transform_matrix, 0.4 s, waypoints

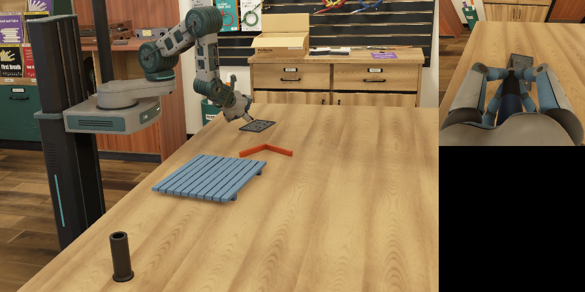R 454 286 849, 8 87 -49, 71 -40 -58, 25, tips 0 -22 155, 21 0 156, 0 21 156, -23 0 156. Base. Camera 994 -1666 1400, -30 90 -32, 95 30 -5
matrix: 0.698 0.711 0.079 0.454 0.305 -0.395 0.866 0.286 0.647 -0.581 -0.493 0.849; gripper: 0.025; thumb: 0.000 -0.022 0.155; index: 0.021 0.000 0.156; middle: 0.000 0.021 0.156; ring: -0.023 0.000 0.156
base: 0.000 0.000 0.000

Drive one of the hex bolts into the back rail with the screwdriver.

matrix: 0.727 0.682 0.079 0.452 0.222 -0.343 0.913 0.276 0.649 -0.647 -0.401 0.834; gripper: 0.010; thumb: -0.001 -0.002 0.145; index: -0.011 -0.005 0.134; middle: -0.003 -0.007 0.139; ring: 0.013 -0.005 0.131
